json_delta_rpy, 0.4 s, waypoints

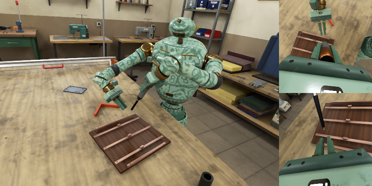R 610 -142 90, -1 77 -64, 100 0 -1, 12. L 613 -23 243, -9 -60 -80, -94 32 -13, 30. Base. Camera 1309 275 598, -81 -38 -45, -46 89 8

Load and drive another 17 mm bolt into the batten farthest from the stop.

{"right": {"position": {"x": -15.2, "y": -79.6, "z": 3.4}, "rotation": {"roll": -8.1, "pitch": -9.0, "yaw": 10.0}}, "left": {"position": {"x": -13.2, "y": 34.9, "z": -26.3}, "rotation": {"roll": 21.3, "pitch": -1.1, "yaw": -5.0}, "grip": 0.00}}
